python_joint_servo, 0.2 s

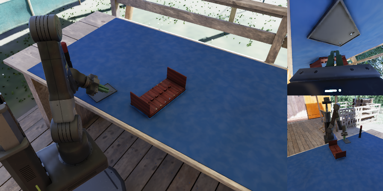R joints -60 27 134 -85 47 -6, 368 194 49, 72 -22 -66, 49 83 26, 6. Torso joints 303. Base. Camera -75 -755 958, 44 59 -68, 79 -61 -2
arm.servo_j([-1.039, 0.466, 2.334, -1.484, 0.828, -0.105])
arm.gripper.move(0.006)
torso.move(0.303)
base.move(0.000, 0.000, 0.000)

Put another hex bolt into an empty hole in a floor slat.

arm.servo_j([-0.954, 0.445, 2.329, -1.524, 0.777, 0.059])
arm.gripper.move(0.000)
